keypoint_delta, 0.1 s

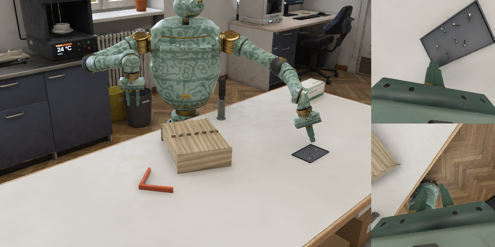R -249 668 1720, 0 100 0, -100 0 -1, 32. L 573 796 1589, 32 93 -19, -94 33 1, 0. Base. Camera 834, 0 41 91, 100 0 0

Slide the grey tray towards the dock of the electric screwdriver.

L504500500492500495492502500 B500500500
